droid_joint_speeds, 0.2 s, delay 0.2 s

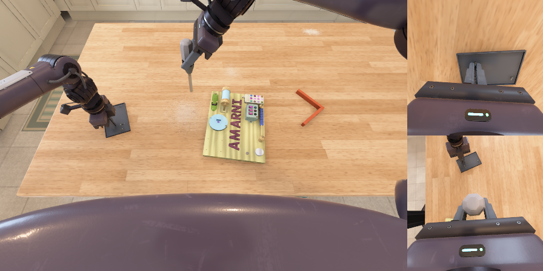R joints 103 22 -99 79 -54 29 68, 566 51 269, 0 58 -82, 100 0 0, 34. L joints 66 57 -83 80 -74 -10 32, 494 363 15, 0 -1 -100, 98 20 0, 4. Torso joints 710. Base. Head 0 62. Camera 121 1 641, 47 0 -89, 0 -100 0

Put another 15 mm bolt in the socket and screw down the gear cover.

[0.00, 0.00, 0.00, 0.00, 0.00, 0.00, 0.00, 1.00, 0.00, 0.01, 0.00, 0.01, 0.00, 0.00, 0.00, 1.00, 0.000, 0.000, 0.000, 0.00, 0.00, 0.00]
